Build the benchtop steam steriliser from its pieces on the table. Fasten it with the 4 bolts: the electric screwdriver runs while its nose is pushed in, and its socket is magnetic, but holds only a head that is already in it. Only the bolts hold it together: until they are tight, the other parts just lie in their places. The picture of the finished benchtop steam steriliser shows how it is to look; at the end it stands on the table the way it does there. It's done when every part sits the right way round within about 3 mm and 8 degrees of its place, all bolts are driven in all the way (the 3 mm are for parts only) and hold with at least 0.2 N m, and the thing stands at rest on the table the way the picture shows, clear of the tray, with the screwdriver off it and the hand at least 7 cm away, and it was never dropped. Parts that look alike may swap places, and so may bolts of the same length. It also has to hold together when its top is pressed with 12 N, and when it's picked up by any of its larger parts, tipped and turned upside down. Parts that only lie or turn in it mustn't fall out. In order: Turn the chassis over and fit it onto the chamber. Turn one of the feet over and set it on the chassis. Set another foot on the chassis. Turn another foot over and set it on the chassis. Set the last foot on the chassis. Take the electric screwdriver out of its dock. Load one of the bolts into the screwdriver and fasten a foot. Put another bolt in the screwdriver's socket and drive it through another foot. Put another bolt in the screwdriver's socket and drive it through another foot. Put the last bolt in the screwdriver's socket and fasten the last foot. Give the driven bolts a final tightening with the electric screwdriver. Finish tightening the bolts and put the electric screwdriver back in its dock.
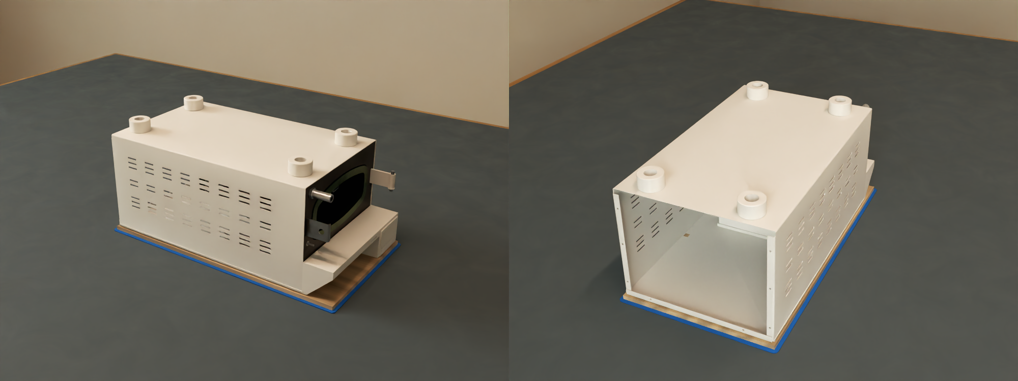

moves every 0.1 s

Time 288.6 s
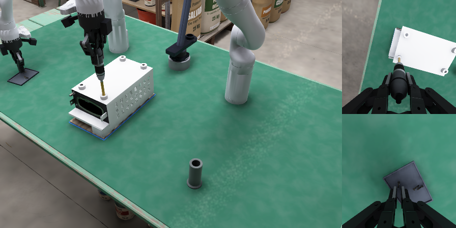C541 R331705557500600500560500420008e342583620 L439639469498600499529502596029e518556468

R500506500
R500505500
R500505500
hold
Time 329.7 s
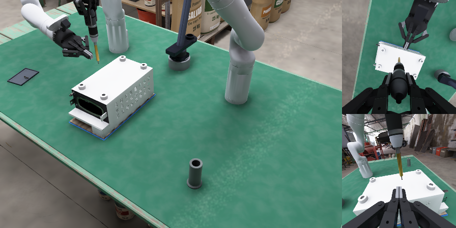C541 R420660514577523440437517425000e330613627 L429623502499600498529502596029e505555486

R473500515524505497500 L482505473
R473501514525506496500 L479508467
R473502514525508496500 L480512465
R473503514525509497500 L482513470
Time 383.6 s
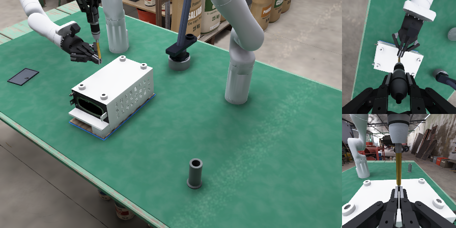C541 R431661508579514441440500420001e327623617 L431621505499600498529502596029e507553491

L499502499
L500502499
L502502499
L501503500
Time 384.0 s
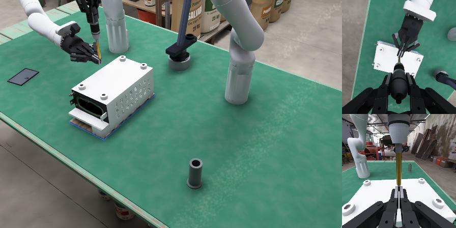C541 R431661508579514441440500420001e327623617 L431621505499600499529502596029e507553491

L500504500500500500500
L499506500e498502495
L499508500
L499509500
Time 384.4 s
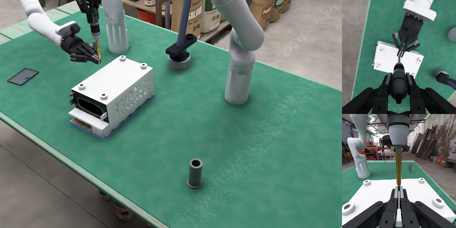C541 R431661508579515441440500420001e327623617 L431622505499600498529502596029e507553490

hold
L501504500
L500501499
L500498499
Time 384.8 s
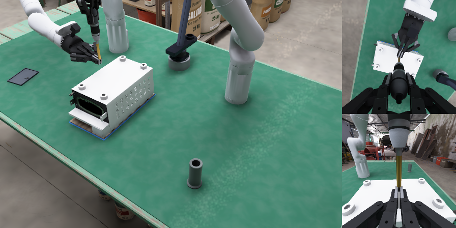C541 R431661508579515441440500420002e327623617 L431622505499600499529501596029e507553489

L499499499
hold
hold
L500500500
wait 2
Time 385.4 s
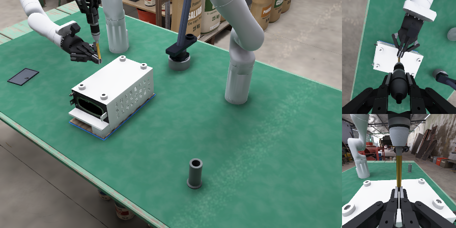C541 R431661508579514441440500420001e327623617 L431622505499600499529501596029e507553489

hold
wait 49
R500500500500500500514
R500500500500500500508
hold
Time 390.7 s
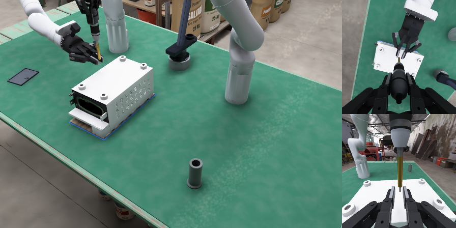C541 R431661508579514441440500420013e327624617 L431622505499600499529501596029e507553489

hold
R499500501
R497499503
R492499506500500501495
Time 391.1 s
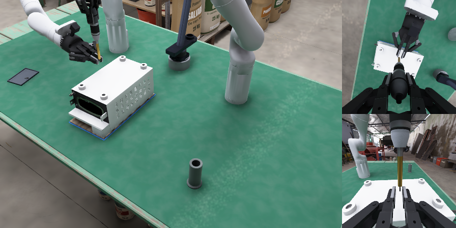C541 R430661508579514441440500420009e327623618 L431622505499600499530501596029e507553490

R484498510501500503500 L501500501
R476498515502499506500e511458519 L504500500
R468499520503498511500 L512501505
R463501523504498516500 L521502506
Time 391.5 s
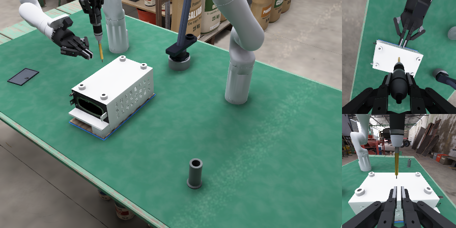C541 R419660516578525442441496419008e331608625 L434623506499600499529502596029e509552490

R458503523505497519500 L533503510
R456506522506496520500 L542502512
R454508521506496521500 L547502515
R454510520506495521500 L548504515
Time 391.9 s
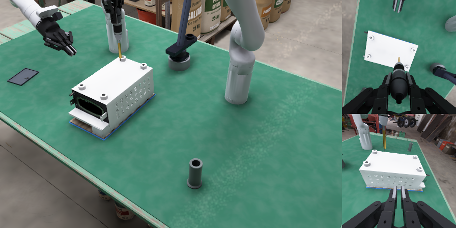C541 R401663525569551448448486416008e344582631 L452625511498600499529502596029e526543491

R452511519507495521500 L546507514
R452513518508494520500 L541510512
R452515518508494520500e522471483 L532512510
R453517517508493520500 L522511508
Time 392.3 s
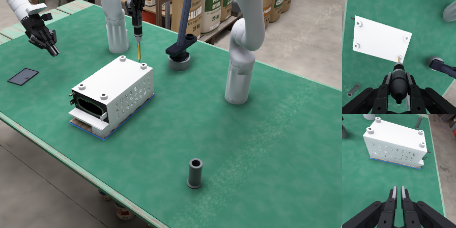C541 R381670533555573459459481411008e354569628 L467630517498600499529502596029e542537497

R453517516508493520500 L512507504
R453518516509492520500 L505502501
R453520514509492520500
R453522513510492520500
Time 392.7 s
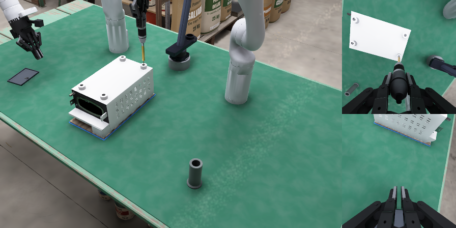C541 R362678540536590474474483405008e359563620 L470631517499600499529502596029e545536498

R455526512510492519500 L500499500
R458528511511492519500
R462531509511492518500
R467531507510492517500
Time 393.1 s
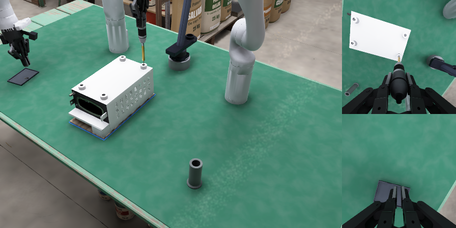C541 R345691545514599491489492401008e359562608 L470631517499600499529502596029e545536499

R475529505509493514500
R485523502507495511500
R493514500504497507500
R497507500502498504500
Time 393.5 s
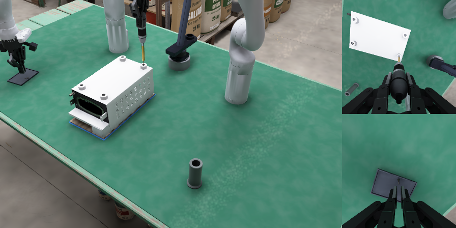C541 R339699546502600499495499400008e359564597 L470631517499600499529502596029e545536499

hold
R500500499
hold
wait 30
L500501500
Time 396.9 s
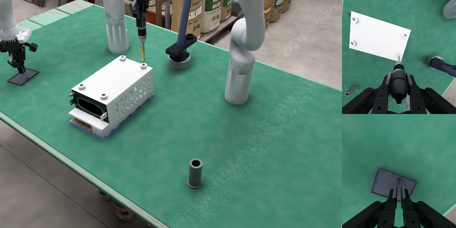C541 R338699546501600500496500400008e359564596 L470631517499600499529502596029e545536498

L500503499
L500505499
L499506499
L499506499
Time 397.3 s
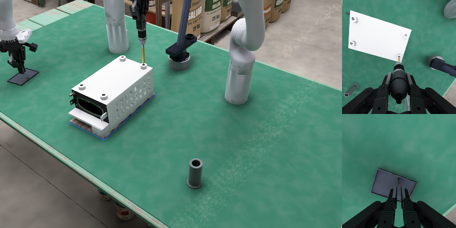C541 R338699546501600500496500400008e359564596 L469633517499600499529502596029e544537498

L499505500
L500504500
L500504501
L501506500
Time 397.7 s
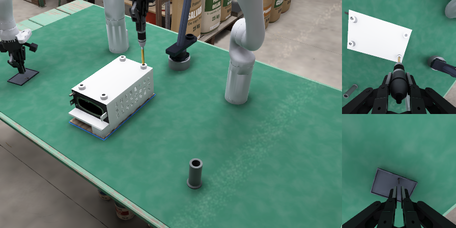C541 R338699546501600500496500400008e359564596 L469635517499600499529502596029e544537498

L501506500
hold
L500504500
L499500500
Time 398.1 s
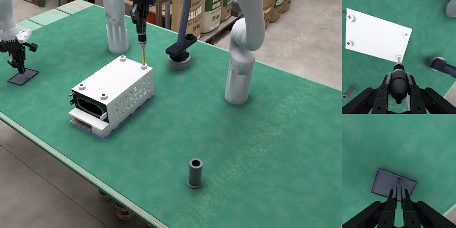C541 R338699546501600500496500400008e359564596 L469636517499600499529501596029e543537498

hold
hold
hold
hold
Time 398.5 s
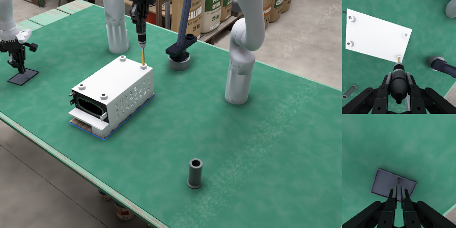C541 R338699546501600500496500400008e359564596 L469636517499600499529501596029e543537498

hold
hold
hold
hold
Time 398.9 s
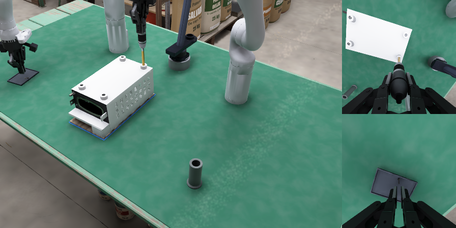C541 R338699546501600500496500400008e359564596 L469636517499600499529501596029e543537498

hold
L499500499
L499500498
L501501499
